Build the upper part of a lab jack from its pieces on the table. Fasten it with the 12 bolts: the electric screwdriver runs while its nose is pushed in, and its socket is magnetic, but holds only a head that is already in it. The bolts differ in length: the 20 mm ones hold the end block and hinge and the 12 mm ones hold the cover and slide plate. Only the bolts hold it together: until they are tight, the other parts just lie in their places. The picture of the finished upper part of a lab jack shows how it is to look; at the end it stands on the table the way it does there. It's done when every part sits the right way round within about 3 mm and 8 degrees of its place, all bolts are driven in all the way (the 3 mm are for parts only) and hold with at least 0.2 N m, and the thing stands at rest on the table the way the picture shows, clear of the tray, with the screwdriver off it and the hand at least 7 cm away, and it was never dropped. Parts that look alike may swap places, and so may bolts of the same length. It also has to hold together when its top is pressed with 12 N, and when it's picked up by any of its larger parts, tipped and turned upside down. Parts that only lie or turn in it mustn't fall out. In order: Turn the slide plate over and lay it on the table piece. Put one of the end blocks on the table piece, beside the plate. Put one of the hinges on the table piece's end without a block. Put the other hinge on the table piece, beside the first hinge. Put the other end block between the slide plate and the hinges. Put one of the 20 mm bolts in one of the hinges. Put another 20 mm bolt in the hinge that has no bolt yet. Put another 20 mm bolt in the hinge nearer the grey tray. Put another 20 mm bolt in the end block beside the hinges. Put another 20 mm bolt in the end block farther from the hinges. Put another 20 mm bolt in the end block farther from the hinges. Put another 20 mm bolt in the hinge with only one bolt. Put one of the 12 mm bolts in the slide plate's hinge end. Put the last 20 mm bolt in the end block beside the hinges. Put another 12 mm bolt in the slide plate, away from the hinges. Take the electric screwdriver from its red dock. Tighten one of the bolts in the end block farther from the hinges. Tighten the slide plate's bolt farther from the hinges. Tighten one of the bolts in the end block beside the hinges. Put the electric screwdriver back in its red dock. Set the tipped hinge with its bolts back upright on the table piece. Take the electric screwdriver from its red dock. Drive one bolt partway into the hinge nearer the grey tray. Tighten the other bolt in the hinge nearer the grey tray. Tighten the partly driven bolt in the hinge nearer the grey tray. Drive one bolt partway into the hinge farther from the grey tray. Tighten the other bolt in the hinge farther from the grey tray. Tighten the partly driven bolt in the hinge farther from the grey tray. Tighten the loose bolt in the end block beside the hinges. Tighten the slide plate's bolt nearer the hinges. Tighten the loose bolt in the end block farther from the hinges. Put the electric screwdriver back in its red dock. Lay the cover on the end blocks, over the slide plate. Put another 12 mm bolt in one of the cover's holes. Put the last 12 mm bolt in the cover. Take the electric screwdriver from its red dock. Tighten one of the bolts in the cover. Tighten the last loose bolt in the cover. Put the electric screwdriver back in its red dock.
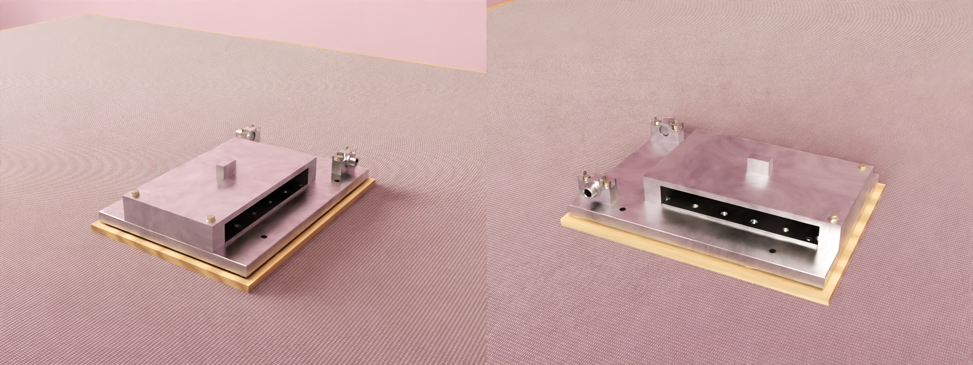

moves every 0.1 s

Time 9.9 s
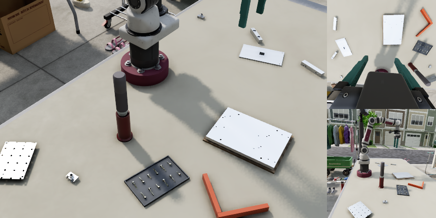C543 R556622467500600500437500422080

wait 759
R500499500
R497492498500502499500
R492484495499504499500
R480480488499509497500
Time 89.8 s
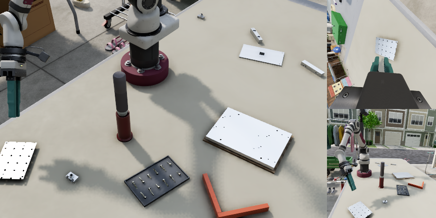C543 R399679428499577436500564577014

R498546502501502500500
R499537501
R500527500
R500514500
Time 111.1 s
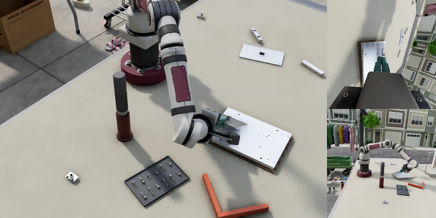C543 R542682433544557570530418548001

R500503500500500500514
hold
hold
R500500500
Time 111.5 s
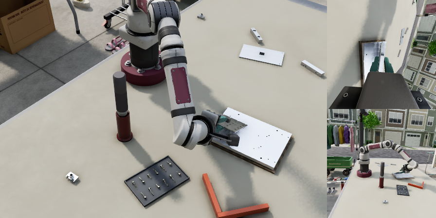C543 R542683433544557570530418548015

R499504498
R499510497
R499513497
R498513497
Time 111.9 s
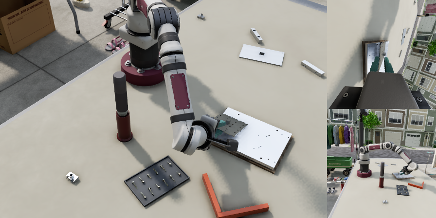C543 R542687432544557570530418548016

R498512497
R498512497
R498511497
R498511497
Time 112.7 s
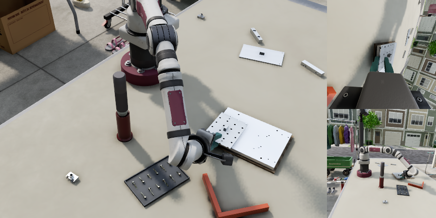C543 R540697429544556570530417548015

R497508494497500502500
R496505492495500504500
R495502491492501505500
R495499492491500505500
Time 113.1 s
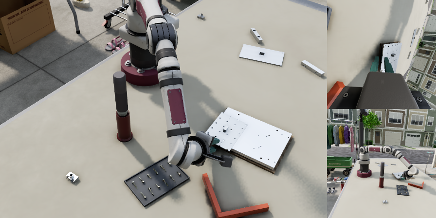C543 R538699427542563566534422553015

R497493495494500504500
R499488498497500503500
R502487503493500504500
R505488508487500508514
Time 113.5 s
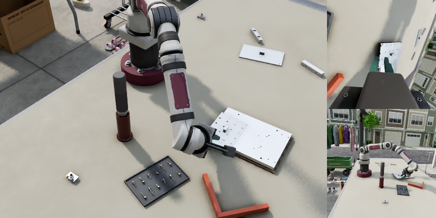C543 R538695426537573558539431561015

R509490512481500512500
R510493515478500515500
R511496516476500516500
R511498516476499516500
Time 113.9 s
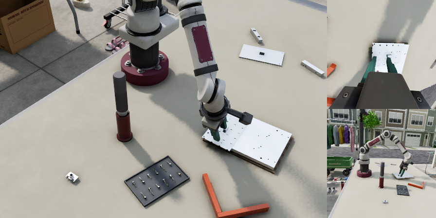C543 R542693433520593530551464578029

R510499515477499515500
R509501514479500514500
R507504510484500511500
R505507507489500507500
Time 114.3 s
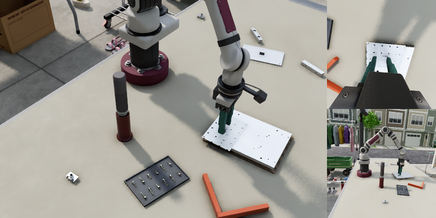C543 R545694438502600504554496584029

R503505504494500503500
hold
hold
hold
hold
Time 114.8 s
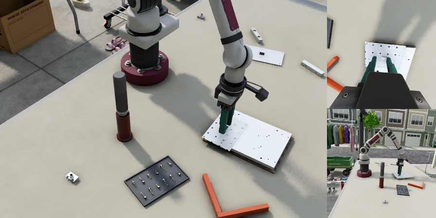C543 R546695438500600500554500584029

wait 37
R501501501
R503503503501501502500
R504505506502501502500
R502508505
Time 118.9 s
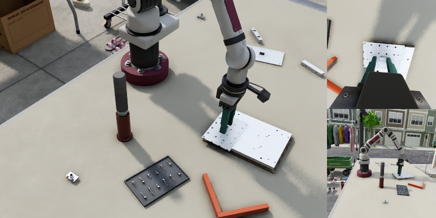C543 R547696440499600502554499584029

R500510502
hold
R500502500
R500500500500500500470
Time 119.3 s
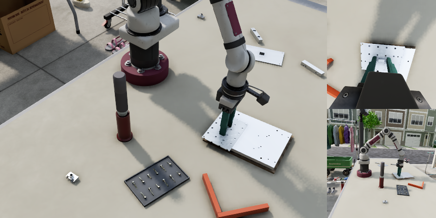C543 R547699440499600502554499584029

hold
hold
hold
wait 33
R500498500500499500500
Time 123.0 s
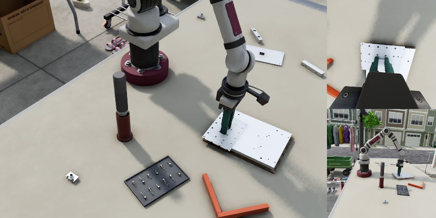C543 R547699440498600502554499584017

R501493500500496500500
R503492500500489500500
R505494500500480500500
R507497499500474500500
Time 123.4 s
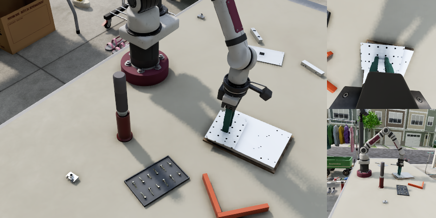C543 R548696440498600502540499591017

R508498499500471500500
R508499500500470500500
R507499500500470499500
R507499499501470499500
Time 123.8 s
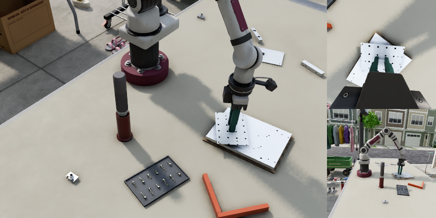C543 R551696440498600501498499600017

R508499499501470499500
R508500500500470499500
R508500500500470499500
R508500500500470500500
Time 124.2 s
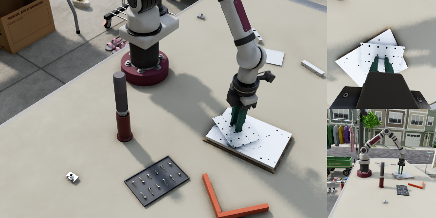C543 R554696440499600501456499590017

R508500499500470500500
R508500499500471499500
R508500500500473499500
R505501501500479500500
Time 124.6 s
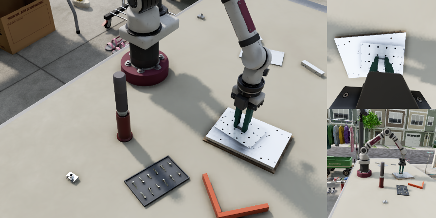C543 R557696440499600501426499567017

R503503500500487500500
R502503500500494500500
hold
R500500500
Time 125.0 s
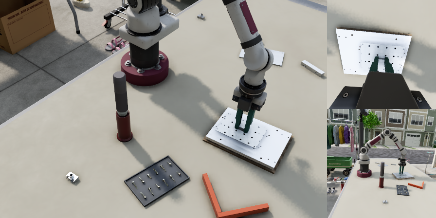C543 R558697440499600501415499553017

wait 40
R500500500
R500501500
R500502500
R500503500
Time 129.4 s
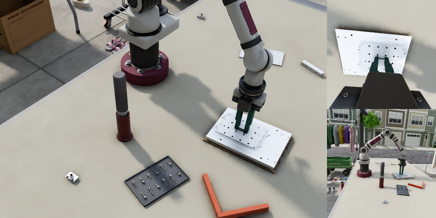C543 R558698440499600501416499554017

R500503500
R499502500
R499502500
hold
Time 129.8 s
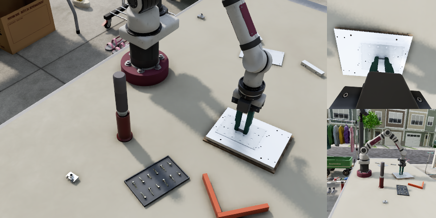C543 R558699440499600500416499553017

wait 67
R500501500500500500514
R500502500500500500510
hold
hold
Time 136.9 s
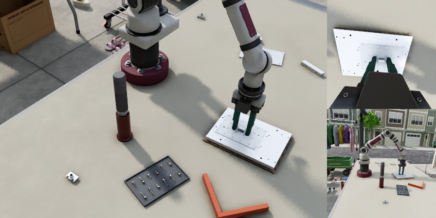C543 R558699440499600501416499554031

hold
hold
hold
hold
hold
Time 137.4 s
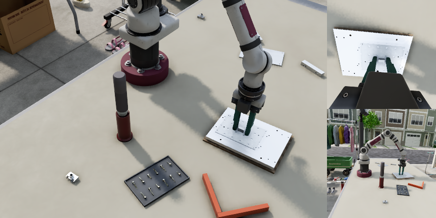C543 R558699440499600500416499554027

R500495500
R500488500
R501482506500499500500
R504478517500497500500
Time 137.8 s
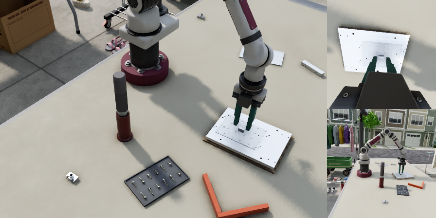C543 R558694442500600500415500553027

R508479531500494500500
R511483542500492500500
R512488549501491500500
R514490552501491500500
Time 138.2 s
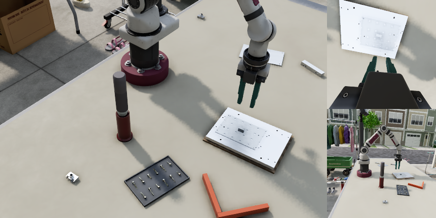C543 R562688457500600499410500544027

R514491553501491501500
R513494554501491501500
R513496554502492500500
R514497554502492500500
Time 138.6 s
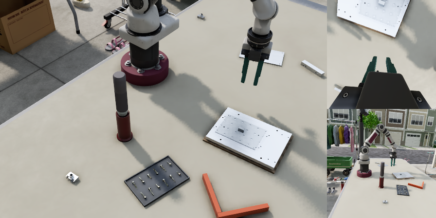C543 R567685479499600499405499532027

R515498554502492500500
R516499554502492499500
R515500554502492499500
R514499553501491500500
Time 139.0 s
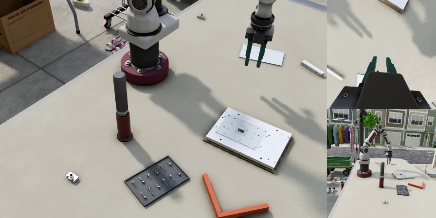C543 R574684503499600499402499519027

R514499553501491500500
R514500554502492500500
R514501554502492500500
R514501554502492500500
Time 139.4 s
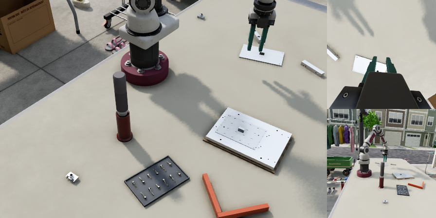C543 R579684525499600499400499507027

R514502554502492499500
R514503555501491499500
R514505555501491500500
R514507554502491500500
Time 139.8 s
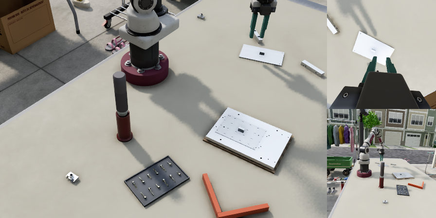C543 R585685548499600498400498495027

R513510553502491499500
R513512552501491499500
R512516549501492499500
R511522544502492499500
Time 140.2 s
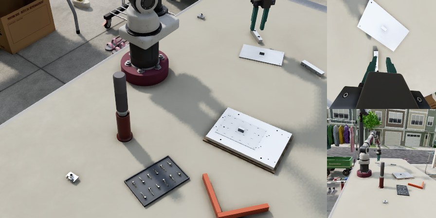C543 R590691568499600498402499483027

R509524532502494499500
R506522518
R503515508501499500500
hold
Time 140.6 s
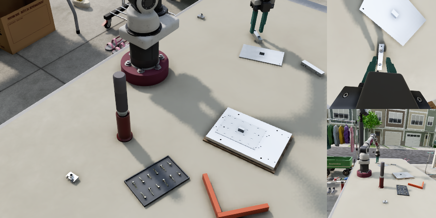C543 R592698575499600499402499478027

hold
hold
hold
hold
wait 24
